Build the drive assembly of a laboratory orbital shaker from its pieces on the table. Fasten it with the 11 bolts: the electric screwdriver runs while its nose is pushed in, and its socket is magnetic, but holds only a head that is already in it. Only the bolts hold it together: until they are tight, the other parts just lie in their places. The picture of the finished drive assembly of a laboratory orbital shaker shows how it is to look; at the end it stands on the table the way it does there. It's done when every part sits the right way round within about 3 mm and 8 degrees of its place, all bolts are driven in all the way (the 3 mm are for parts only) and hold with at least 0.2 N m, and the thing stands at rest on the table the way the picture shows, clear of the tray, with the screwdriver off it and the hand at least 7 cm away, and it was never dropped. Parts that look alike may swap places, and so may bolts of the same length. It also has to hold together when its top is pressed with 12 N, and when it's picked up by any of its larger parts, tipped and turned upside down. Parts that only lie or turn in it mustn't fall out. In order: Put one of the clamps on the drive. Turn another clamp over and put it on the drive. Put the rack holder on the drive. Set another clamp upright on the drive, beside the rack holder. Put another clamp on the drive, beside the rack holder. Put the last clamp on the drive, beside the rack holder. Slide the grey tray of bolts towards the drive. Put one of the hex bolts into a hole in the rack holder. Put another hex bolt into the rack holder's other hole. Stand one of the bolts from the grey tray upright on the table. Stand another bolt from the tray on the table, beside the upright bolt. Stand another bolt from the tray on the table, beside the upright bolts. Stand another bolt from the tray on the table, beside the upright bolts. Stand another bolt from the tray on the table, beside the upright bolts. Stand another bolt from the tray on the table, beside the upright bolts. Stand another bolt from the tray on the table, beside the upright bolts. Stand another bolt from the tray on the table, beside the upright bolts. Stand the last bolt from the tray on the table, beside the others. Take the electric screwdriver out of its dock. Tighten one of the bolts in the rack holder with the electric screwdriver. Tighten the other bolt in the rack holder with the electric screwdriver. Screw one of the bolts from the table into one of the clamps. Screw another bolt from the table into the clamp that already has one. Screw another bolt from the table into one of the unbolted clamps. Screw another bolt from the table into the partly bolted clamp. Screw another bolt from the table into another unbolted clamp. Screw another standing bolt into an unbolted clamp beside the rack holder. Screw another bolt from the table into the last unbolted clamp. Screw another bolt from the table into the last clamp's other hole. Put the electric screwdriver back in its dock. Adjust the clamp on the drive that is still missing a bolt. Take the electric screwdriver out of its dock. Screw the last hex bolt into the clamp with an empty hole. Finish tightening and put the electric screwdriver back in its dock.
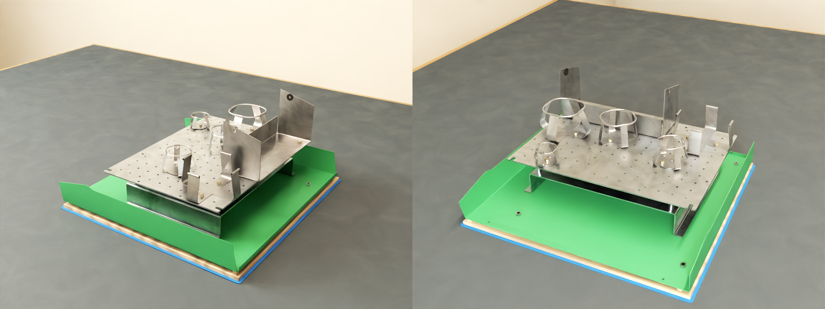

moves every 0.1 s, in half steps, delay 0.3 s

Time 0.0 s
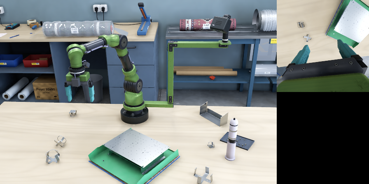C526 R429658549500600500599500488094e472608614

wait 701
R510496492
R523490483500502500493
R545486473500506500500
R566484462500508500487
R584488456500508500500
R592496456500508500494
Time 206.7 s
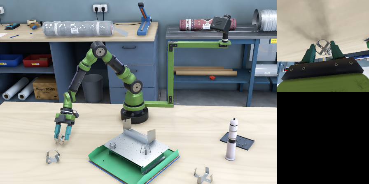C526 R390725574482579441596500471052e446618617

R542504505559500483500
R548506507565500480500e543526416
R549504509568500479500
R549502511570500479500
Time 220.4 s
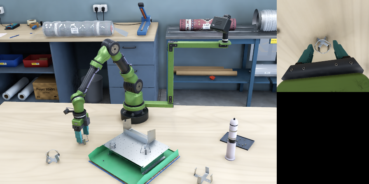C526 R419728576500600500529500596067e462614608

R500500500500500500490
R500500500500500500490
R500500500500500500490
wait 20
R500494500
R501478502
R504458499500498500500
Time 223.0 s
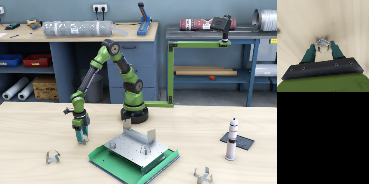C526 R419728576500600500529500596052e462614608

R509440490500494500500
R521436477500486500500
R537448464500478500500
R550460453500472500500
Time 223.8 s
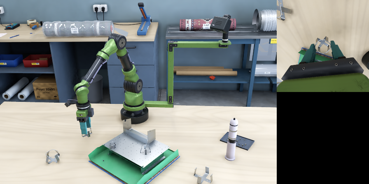C526 R428710567499600500511500599052e470608615

R581466451500462500500
R586466459500462500500
R590470464500460500500
R593474471500460500500
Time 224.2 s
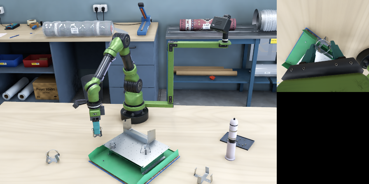C526 R445703555499600501482499598052e475607615

R595482478501460498500
R594488482500460500500
R592496488500460500500
R585504494500464500500
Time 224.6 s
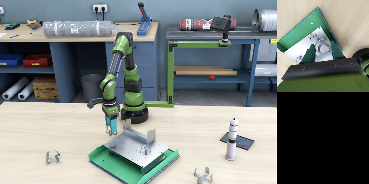C526 R464697548499600501454499589052e480606617

R569514496499470498500
R551526497499480498500
R529540500500488500500
R513546499
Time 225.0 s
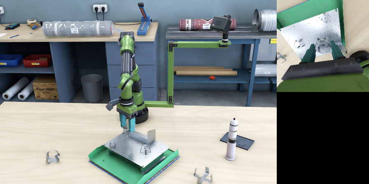C526 R483696546498600500431499572052e483606616

R504542499
R502528501
R500512500
hold
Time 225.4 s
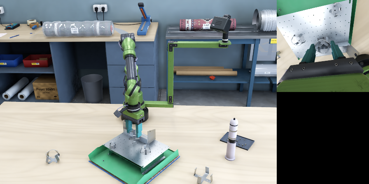C526 R489705545499600500426499567052e484607613

hold
hold
R500500500
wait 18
R501504498
R503508497
R503508497501500498500
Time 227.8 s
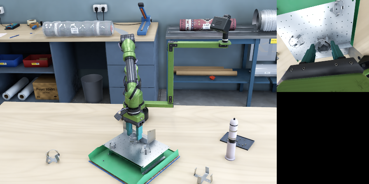C526 R489707545499600500426499567052e484608611

hold
R501500498
hold
hold
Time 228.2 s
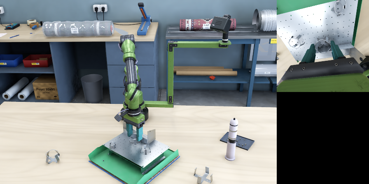C526 R489709545500600500426500567052e484608610

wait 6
R500502500
R500504500
R500506500
R500506500
hold
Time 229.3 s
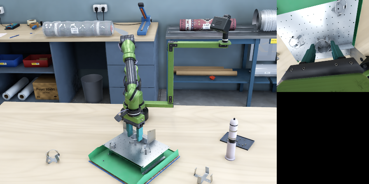C526 R489709545500600500426500567052e484609610

R500504500
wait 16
R500504500500500500515
R500504500500500500506
hold
hold
hold
hold
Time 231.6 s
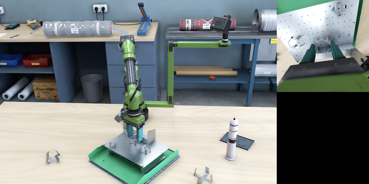C526 R489709545500600500426499567052e484609609

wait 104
R500490500
R500476500
R499458498
R495448497500502500504
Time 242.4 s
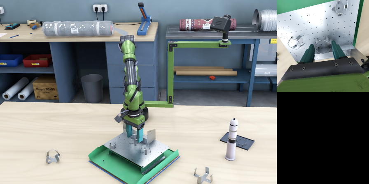C526 R489710545500600500426500567058e484609609

R480450490500510500500
R458462480500520500510
R436478475500528500500
R420494472500536500506
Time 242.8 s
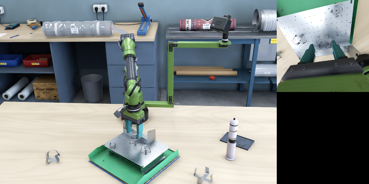C526 R489702544500600500426500567058e484607613

R411502470500540500500
R405504466500542500506
R403508470500542500500
R401514476500542500505
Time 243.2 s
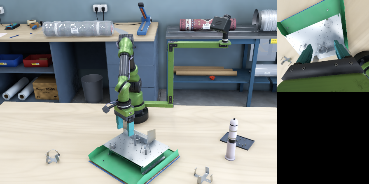C526 R476697539500600500441500581073e481608611

R401520484500540500500
R399526490500540500503
R400530494499538502500
R404528497499538502500
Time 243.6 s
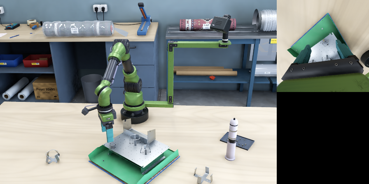C526 R455698533500600500469500595084e475613603

R402528503498536499500
R402528511498536499503
R403528515499536502500
R405524514499536502500
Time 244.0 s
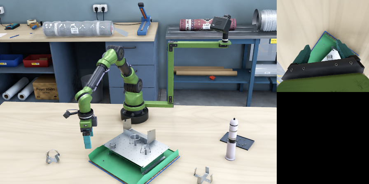C526 R434704532500600501497499600087e467619596

R405524516500534500500
R402526519500534500500
R406534520499532502500
R416542521499530502500
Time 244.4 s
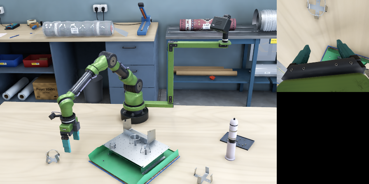C526 R413710534500600500524500597090e457626593

R437542520500524500500
R458534516500514500500
R479520509499506502500
R493508502
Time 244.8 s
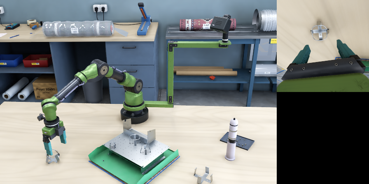C526 R393717539500600501547499588090e446636590

hold
hold
hold
R500500500
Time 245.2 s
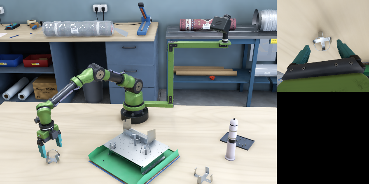C526 R388722541500600500553500585090e443640590

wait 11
R500504500500502500500
R499516498
R499530498
R499536498
R500536500
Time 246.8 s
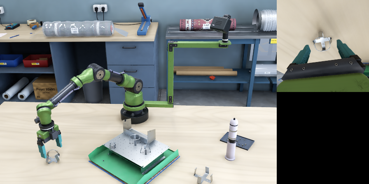C526 R388723541500600500553500585090e443640590

R500530500498500499500
R500522500
hold
hold
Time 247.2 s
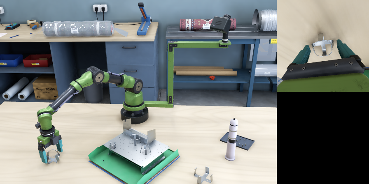C526 R387730541500600500553500585090e441643588

hold
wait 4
R500500500500500500460
R500500500500500500460
R500500500500500500460
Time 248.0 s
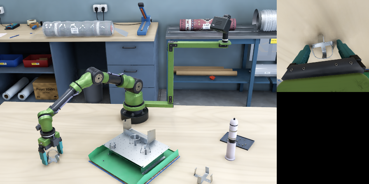C526 R387732541500600500553500585090e441644588

hold
R500500500500500500460
R500500500500500500490
R500500500500500500490
R500500500500500500490
hold
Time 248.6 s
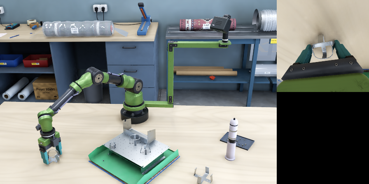C526 R387732541500600500553500585076e441644588

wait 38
R500496500
R500484500
R502470499500504500500
R514462502500514500500
R528460505500528500500
R544470508500548500500
R555482511500562500500
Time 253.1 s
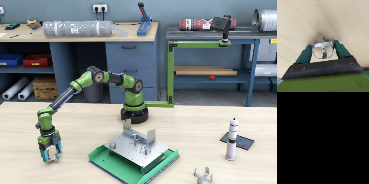C526 R388729541500600500554500584076e441642589

R563486513501568498500
R565484511501570498500
R566484509500572500500
R563484511502572501500
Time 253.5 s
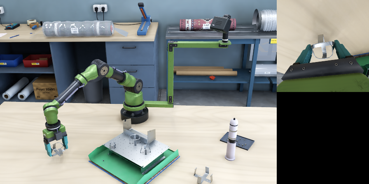C526 R396723542499600499578501562076e449633590

R563482513502572499500
R563482513501572498500
R563484513500572500500
R563484513500572500500
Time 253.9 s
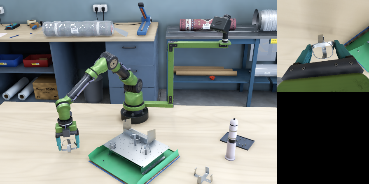C526 R410719544499600499599501514076e461625591

R563484513500572500500
R563486513502572499500
R563486513502572499500
R563486511500572500500
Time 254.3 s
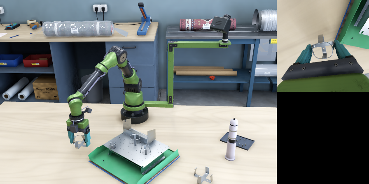C526 R423715547499600499592501462076e473619594

R563484511500572500500
R565482513500572500500
R565482513501572498500
R563484513501572498500
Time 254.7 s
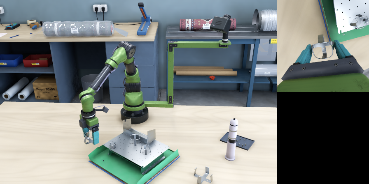C526 R437712550499600500560501420076e483614598

R563486513502574499500
R563486513502572501500e537490531
R563482513500572500500
R563482511500570500500
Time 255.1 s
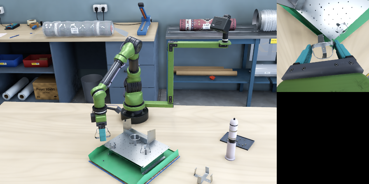C526 R451709553500600501511501401076e491611605

R558484509500564500500
R547490509501554498500
R531500506501538498500
R520508503500522500500
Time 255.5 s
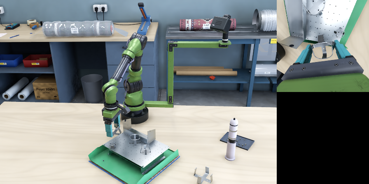C526 R465705555500600501459501409076e498608613

R508508500500510500500
hold
hold
hold
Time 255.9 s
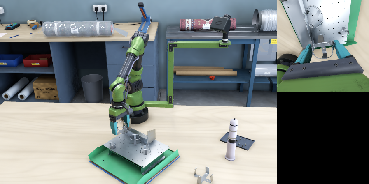C526 R472705557501600501434501425076e500607616

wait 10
R500506500
R500516500
R500524500
R500528500
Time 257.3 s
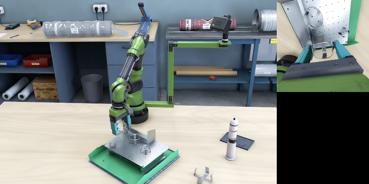C526 R472705556501600501433501426076e500607616

R500528500
R502530499
R502532499499500504500
R502532499
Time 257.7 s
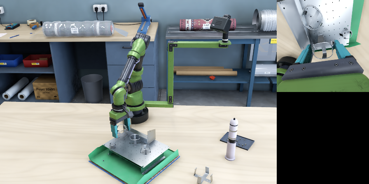C526 R472709556501600501433502426076e501609613

R500500500500500500500
hold
hold
hold
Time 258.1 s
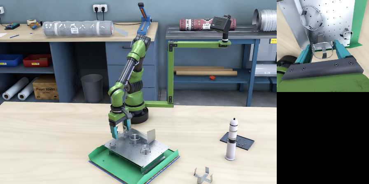C526 R472709556504600505433506426076e502610610

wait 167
R500500500
R500494500
R498486499498502501500
R495486495498508501500
R492492492499516502500
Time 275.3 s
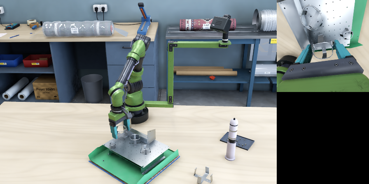C526 R472709556504600504433506426076e501610611

R488498491499520502500
R486500490499522502500
R486500490498522501500
R488500491498520501500
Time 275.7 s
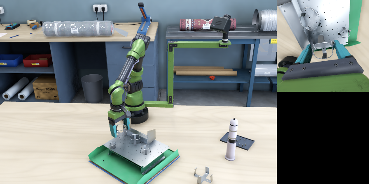C526 R471707555503600503429504430076e501609612

R488502491499520502500
R488502491499520502500
R489512493499516502500
R493526494499510502500
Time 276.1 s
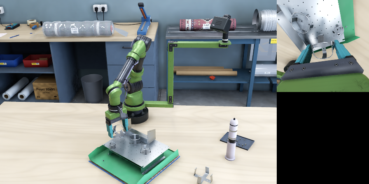C526 R468707553502600502419503442076e503610609

R497532497499506502500
R498528499
R500518500
R500510500
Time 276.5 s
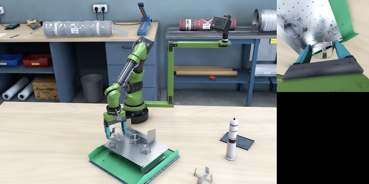C526 R466710552501600501412502452076e504613605

R500504500
hold
hold
hold
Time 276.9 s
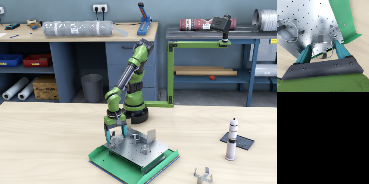C526 R466714551501600501412501453076e505614603

Re484494504
hold
hold
hold
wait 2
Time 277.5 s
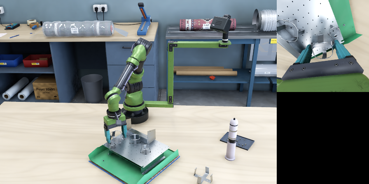C526 R466714551501600501412501453076e503613603

hold
hold
hold
hold
hold
R500504500500500500514
R500504500500500500509
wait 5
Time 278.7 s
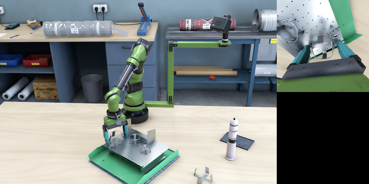C526 R466715551501600501412501453085e503613603

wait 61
R500494500
R500480500
R500470500499500502491
R500468500498500501500
R501474498498500501500
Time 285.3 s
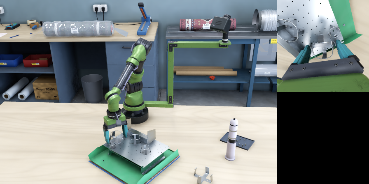C526 R466714551501600501412501453085e503613603

hold
hold
hold
R500500500
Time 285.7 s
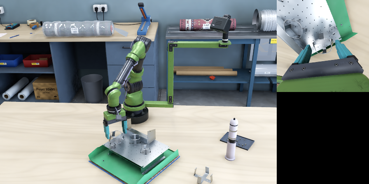C526 R466708551500600500412499453076e502611608

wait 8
R500500500500500500460
R500500500500500500460
R500500500500500500460
hold
hold
R500500500500500500460
R500500500500500500490
R500500500500500500490
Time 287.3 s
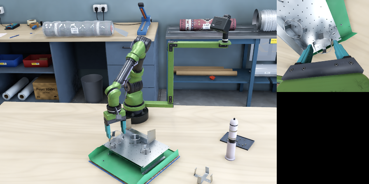C526 R466708551500600500412500453062e502611608

R500500500500500500490
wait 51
R500492500
R502482501500498500500
R503484503500492500500
R507494504500486500500
R511500507500482500500
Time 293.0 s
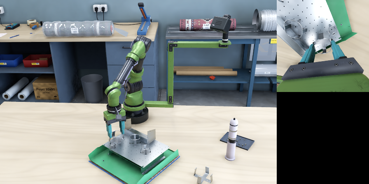C526 R466707551500600500412500453056e502611608

R511502507500480500500
R511502507500480500500
R511502507500480500500
R511502507500480500500
